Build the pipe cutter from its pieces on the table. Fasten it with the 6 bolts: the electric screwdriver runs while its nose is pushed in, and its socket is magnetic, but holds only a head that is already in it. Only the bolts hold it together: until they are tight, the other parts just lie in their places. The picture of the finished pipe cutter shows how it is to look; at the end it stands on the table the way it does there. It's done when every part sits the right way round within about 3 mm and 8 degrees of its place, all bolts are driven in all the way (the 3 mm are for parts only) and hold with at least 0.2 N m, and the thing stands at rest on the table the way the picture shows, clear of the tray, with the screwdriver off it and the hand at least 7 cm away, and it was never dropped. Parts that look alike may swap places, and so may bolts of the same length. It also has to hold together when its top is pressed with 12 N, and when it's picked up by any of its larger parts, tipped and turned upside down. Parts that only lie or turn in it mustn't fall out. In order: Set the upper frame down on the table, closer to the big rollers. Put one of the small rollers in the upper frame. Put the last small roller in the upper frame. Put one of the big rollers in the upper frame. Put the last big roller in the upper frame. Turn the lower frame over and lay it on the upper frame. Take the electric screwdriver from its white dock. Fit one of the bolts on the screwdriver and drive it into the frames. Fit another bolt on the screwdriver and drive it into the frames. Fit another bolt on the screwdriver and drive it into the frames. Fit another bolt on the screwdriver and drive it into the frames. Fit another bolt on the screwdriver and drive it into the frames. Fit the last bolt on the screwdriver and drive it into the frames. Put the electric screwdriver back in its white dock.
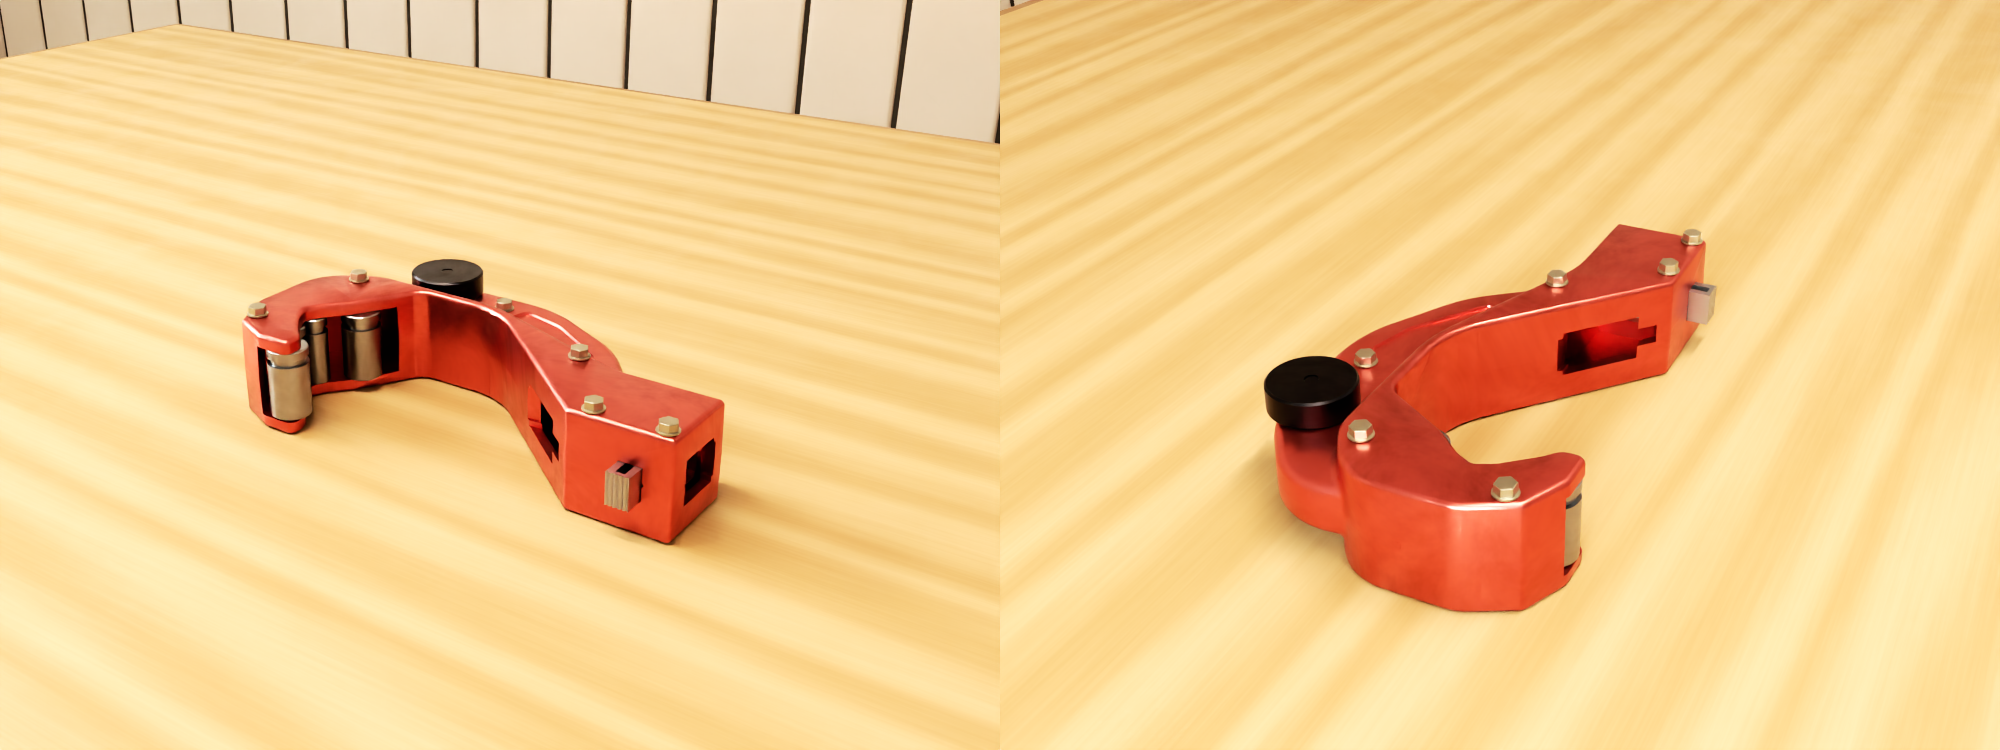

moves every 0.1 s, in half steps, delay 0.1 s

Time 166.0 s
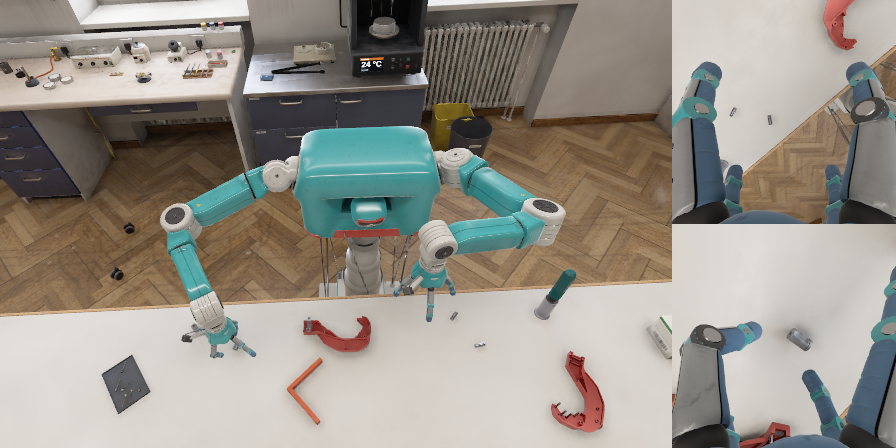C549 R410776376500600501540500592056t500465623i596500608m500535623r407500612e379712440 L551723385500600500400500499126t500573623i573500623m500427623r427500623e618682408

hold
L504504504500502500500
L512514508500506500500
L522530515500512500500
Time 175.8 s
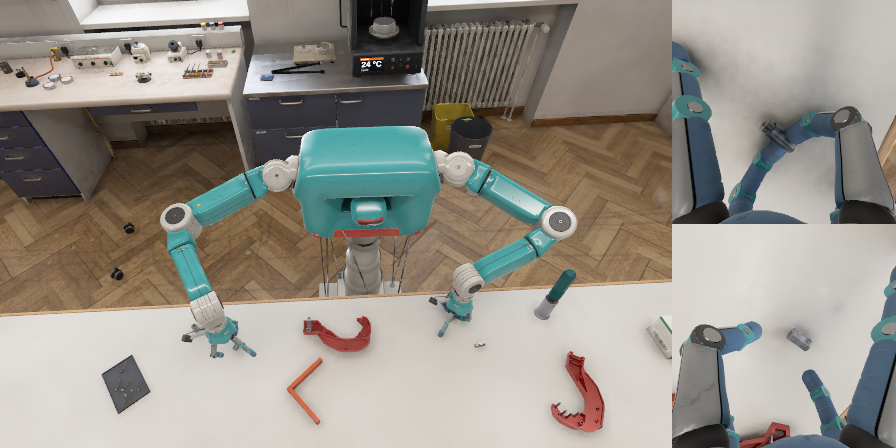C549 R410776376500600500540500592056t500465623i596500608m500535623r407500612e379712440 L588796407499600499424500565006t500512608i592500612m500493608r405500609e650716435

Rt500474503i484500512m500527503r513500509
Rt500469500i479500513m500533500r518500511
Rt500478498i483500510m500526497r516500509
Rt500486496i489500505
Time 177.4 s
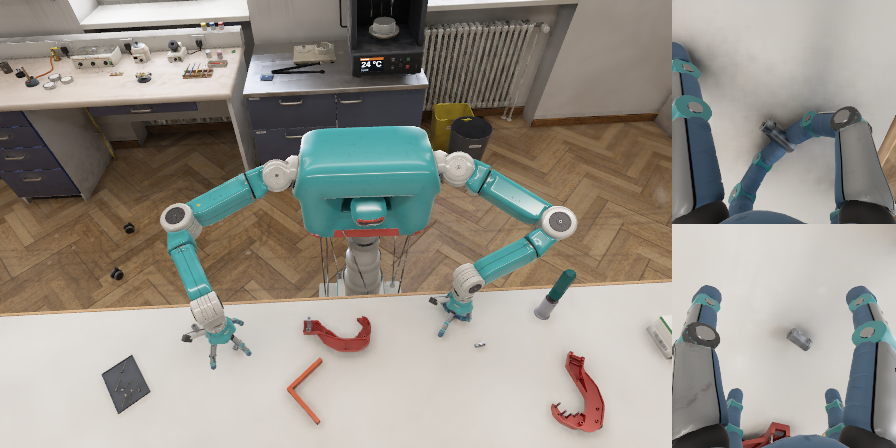C549 R410776376500600500540500592126t500427623i573500623m500573623r427500623e379712440 L588796407499600499424500565006t500512608i592500612m500493608r405500609e650716435

R538486502501488490500t500516504i476500505m500477505r523500505 L502492504
R561480504499482486500t500525503i462500503m500462503r538500503 L503488503r507500506
R578474509498476482500t500521502i468500501m500468501 L503480503m500517485r507500505
R588472510498472479500t500520499i470500496m500469496r531500496 L503468503501500499500r506500504
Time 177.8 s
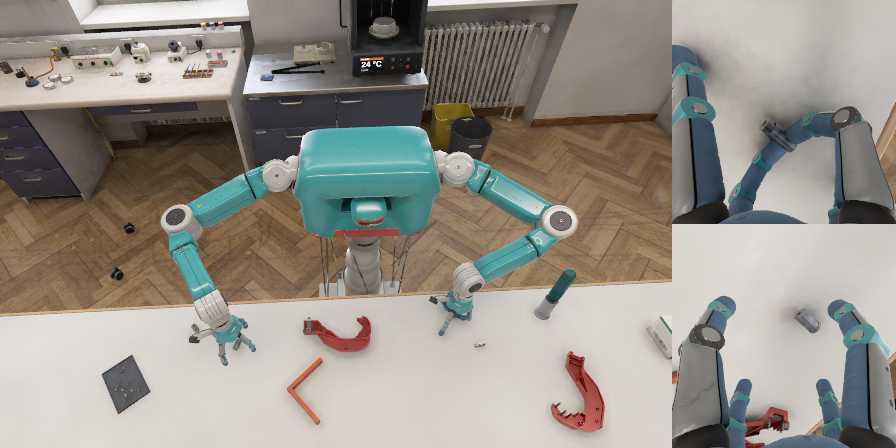C549 R418774376507600500532497595096t500443627i551500628m500552628r448500628e380712439 L588794407499600499424500565006t500512609i587500616m500493608r410500614e650715435

R593472511496470478500t500487496i515500496m500515496r485500496 L497456500
R593470511493470475500t500488495i524500496m500523496r477500496 L491444495r504500502
R593470511493470475500t500495496i519500497m500519497r481500497 L483442490500506506500r504500502
R594472510492470476500t500500498i511500498m500511498r489500498 L468450485498518517500r504500502
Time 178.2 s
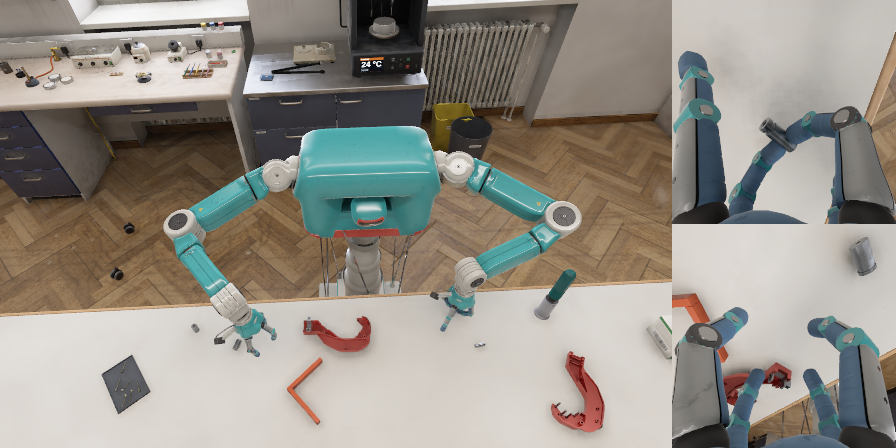C549 R438769378523597500510497600084t500446625i543500625m500543626r457500626e382715436 L588786406500600500424500565005t500512609i583500619m500493608r416500618e651711435

R597472507489472476500t500504500i499500499m500500499r499500499 L451462477496532529500r505500502
R595474508489472476500t500501500i500500499m500500499 L436472469493540537500r505500502
R591474510487472475500t500505500i496500500m500496500r503500500 L425478464491544540500r505500502
R590472511487472475500i496500500m500496500r504500500 L420480463486544542500e485516484
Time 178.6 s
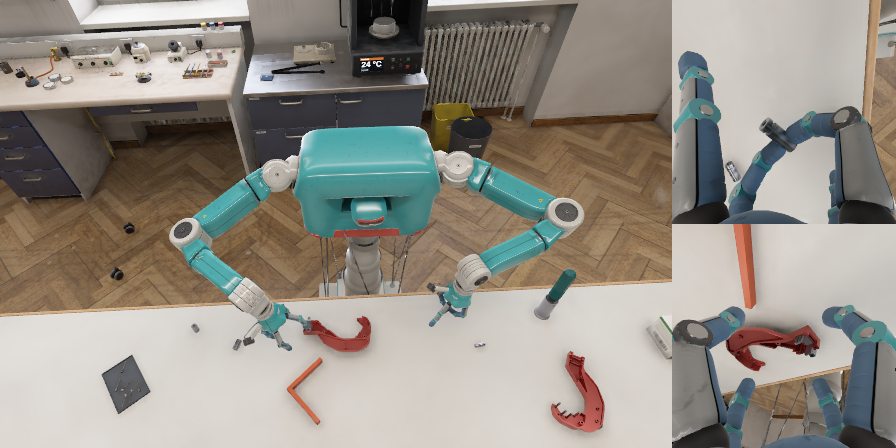C549 R459763380540592501488505599089t500449623i551500623m500551623r449500624e387719431 L577778401481598499440489579005t500512609i583500619m500493608r422500620e650709434

R590472511485474475500t500504500i494500500m500495500 L419478461482542543500
R594474512485474475500m500495500r504500499 L420478460479542543500
R596476514483474477500t500508500i495500500m500495500r504500500 L423482463476538541500
R595472511482476475500t500503500i495500500m500495500r505500500 L430484467475534539500
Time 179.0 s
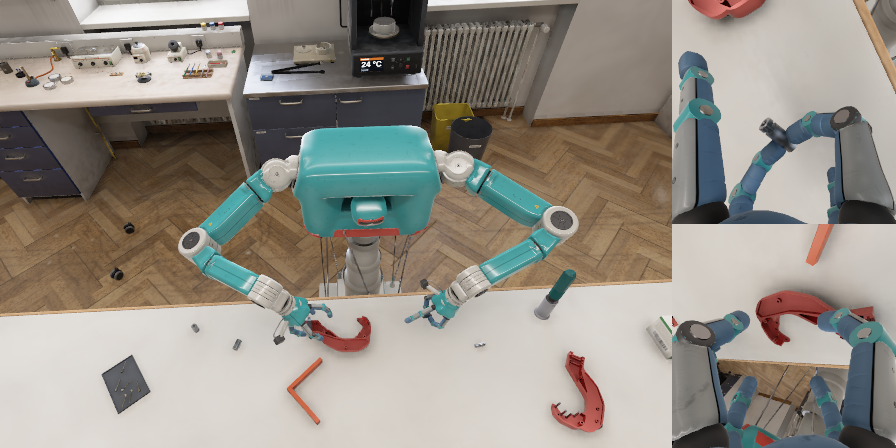C549 R480758382556583501470519593080t500453623i545500623m500546623r453500623e394724426 L559774393451587499473486595005t500512609i583500619m500493608r424500621e646714430

R595470511480478474500t500505500i495500500m500495500r510500500 L441486473478528534500
R594470512479478476500t500505500i495500500m500495500r505500500 L457486482483520522500
R594472512478478477500t500510500i495500500m500495500r510500500 L474490490488512513500
R597476510476480476500t500505500i495500500m500495500r505500500 L488494495
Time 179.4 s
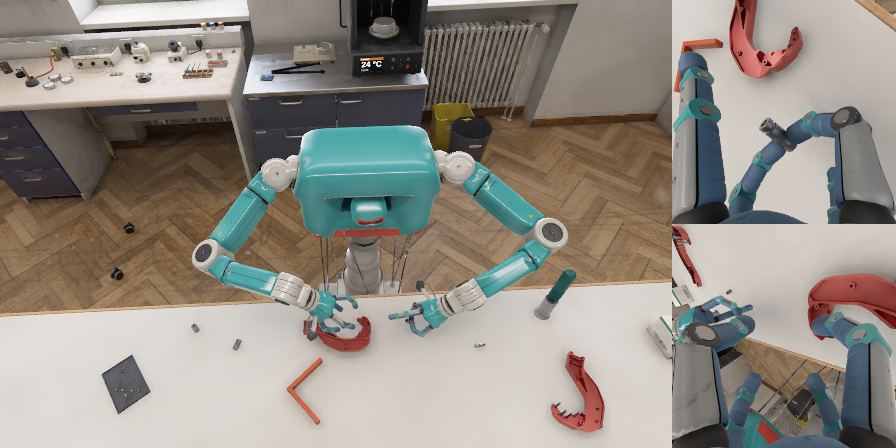C549 R501752384570572501459539583068t500459623i540500623m500541623r460500623e403730420 L546771386431573499496497600005t500512609i583500619m500493608r425500622e642722427

R591486507481484480500t500505500i495500500m500495500r505500500
R578506503488490486500t500503500i495500500m500495500r504500500
R567524504494494492500t500501500i499500500m500499500r502500500 Lt500489492
R560534503t500508498i490500498m500490498r511500497
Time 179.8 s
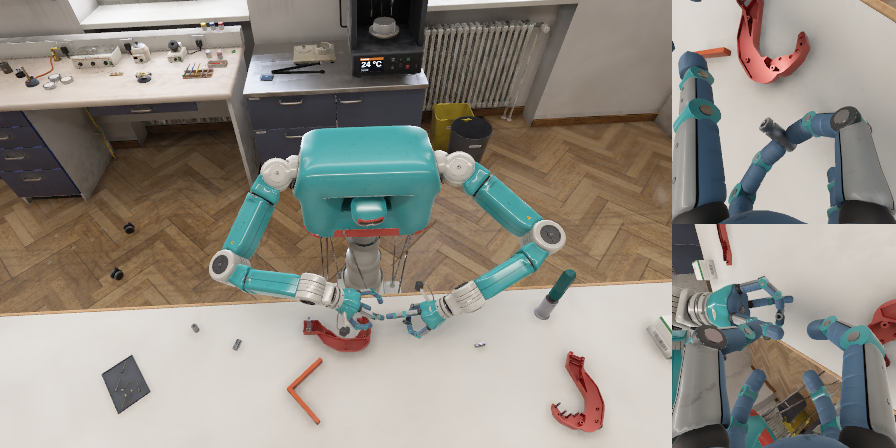C549 R521750385579561501456555571056t500466623i535500623m500535623r466500623e416736415 L544771385429571499498500600005t500512609i583500619m500493608r425500622e641723427

R550534502t500516495i479500493m500479493r522500492
R538528502t500520492i473500489m500473489r527500488
R524516503t500495502i505500502m500505502r493500502
R510506504m500514505r483500506 L500496503
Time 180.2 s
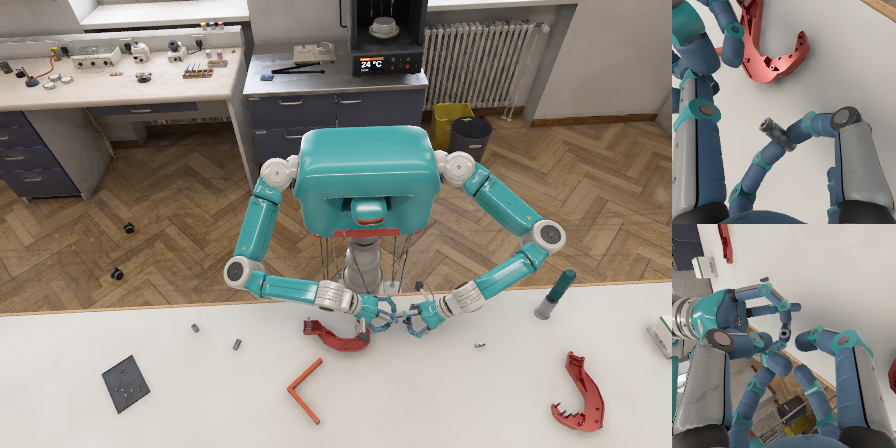C549 R532757385580560502456557570024t500481619i518500618m500518618r484500618e425740414 L544771386429571499498500600005t500512609i583500619m500493608r425500622e641723427

Rt500483505r478500507 L500496503499500501500
Rt500493501r490500503
Rt500499500r498500500
hold
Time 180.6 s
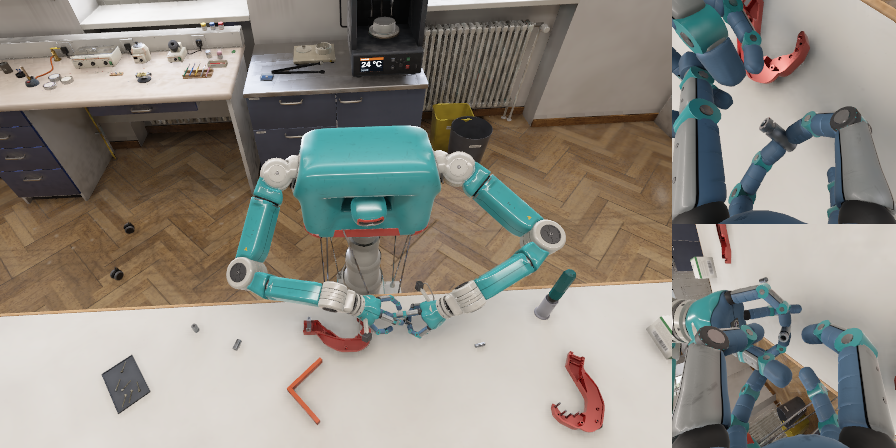C549 R533759386580560501456557570051t500467623i531500623m500531623r467500623e426741414 L544771386429570498498500600005t500512609i583500619m500493608r425500622e641723428

hold
R500496500
hold
hold
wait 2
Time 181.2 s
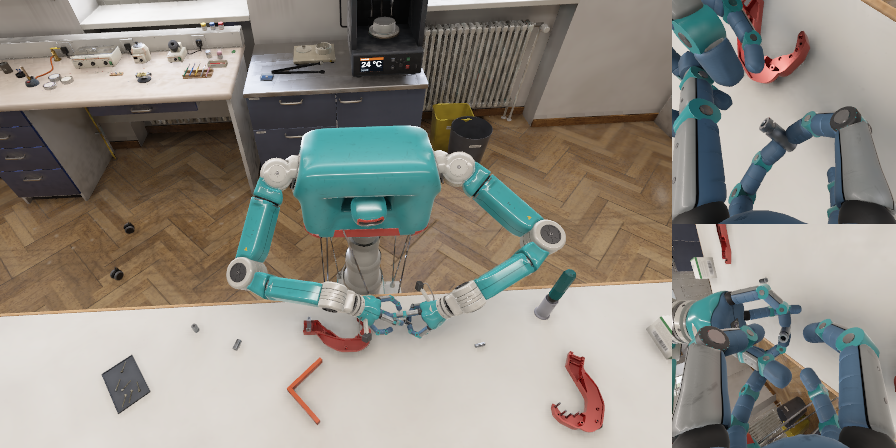C549 R533759385580560501456557570050t500468623i531500623m500532623r468500623e426741414 L544771386429570498498500600005t500512609i583500619m500493608r425500622e641723428

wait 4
Lm500517484
hold
hold
R503500503
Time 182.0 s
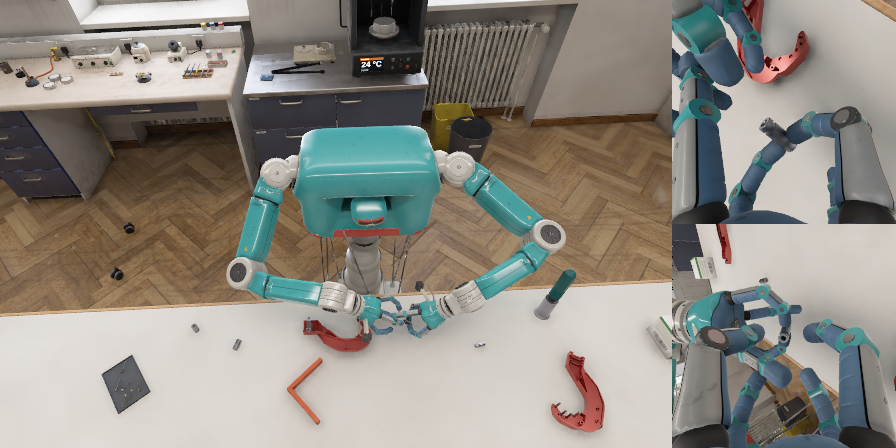C549 R533759385580560501456557570050t500468623i531500623m500532623r468500623e426741414 L544771386429570498498500600005t500512609i583500619m500493608r425500622e641723428

R510506504
R520512505
R526514504
R526514504
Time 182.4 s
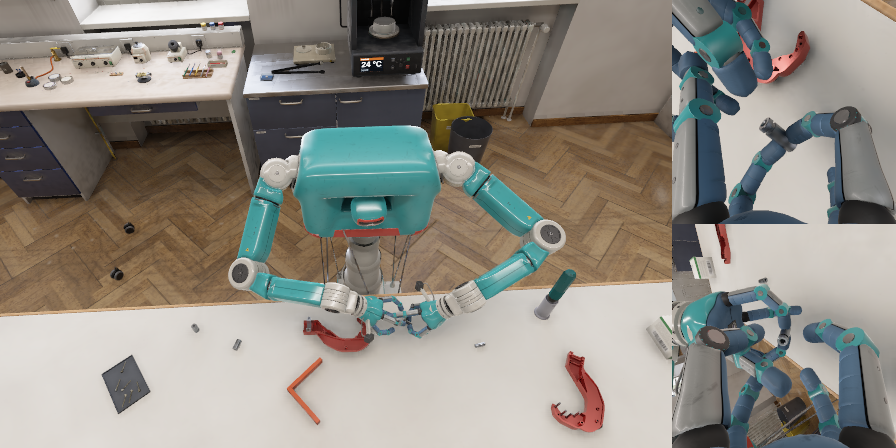C549 R535760386580560501456557570050t500468623i532500623m500532623r468500623e428742414 L544771386429570498498500600005t500512609i583500619m500493608r425500622e641723428

R521512503
R519510503
R517508502
R511506502
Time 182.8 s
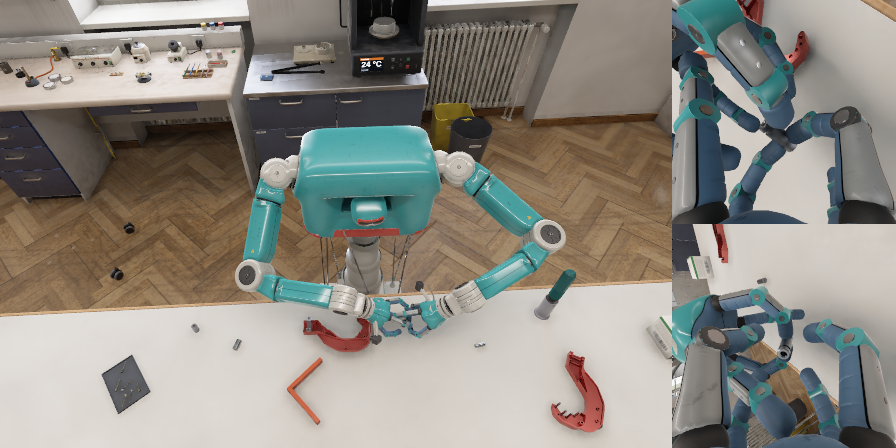C549 R540764386580560501456556570050t500468623i532500623m500532623r468500623e432743414 L544771386429570498498500600005t500512609i583500619m500493608r425500622e641723428

R506500503
hold
hold
Lt500489493
hold
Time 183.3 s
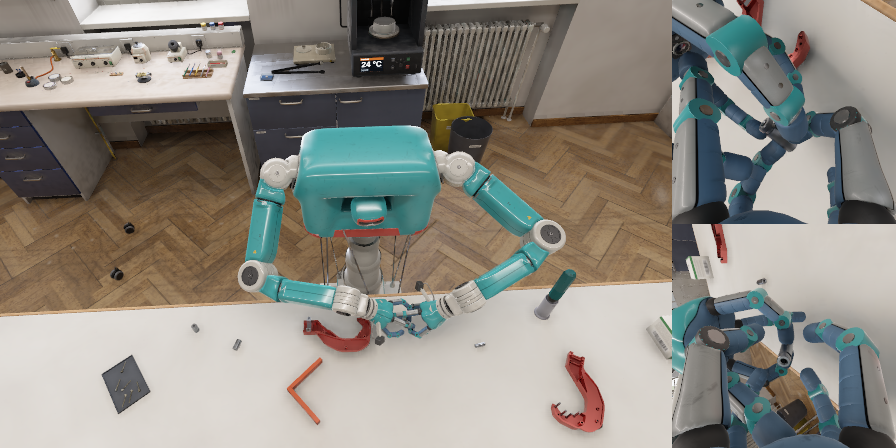C549 R542765386580560501456557570050t500468623i532500623m500532623r468500623e434744414 L544771386429570498498500600005t500512609i583500619m500493608r425500622e641723428

hold
Lt500489492
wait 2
R497496503
Rt500505500i495500500m500495500r505500500
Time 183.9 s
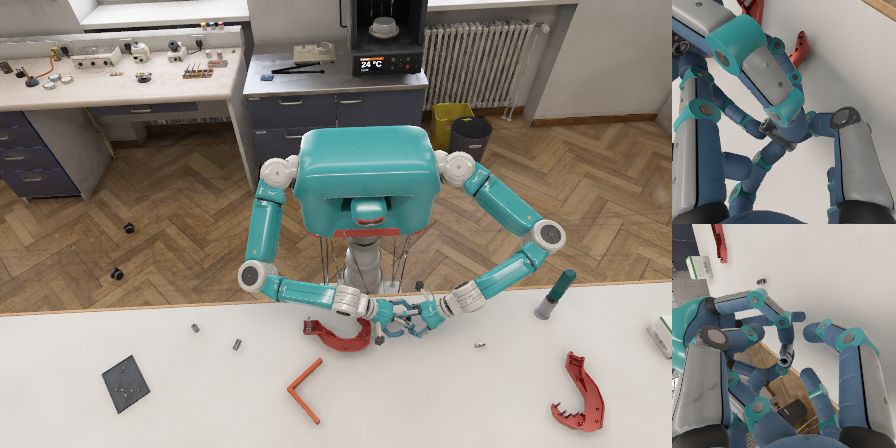C549 R542765386580560501456557570050t500468623i532500623m500532623r468500623e434744414 L544771386429570498498500600006t500512609i583500619m500493608r425500622e641723428

hold
Rt500505500i495500500m500495500
Rt500505500i495500500m500495500r505500500
Rt500505500i495500500m500495500r504500500
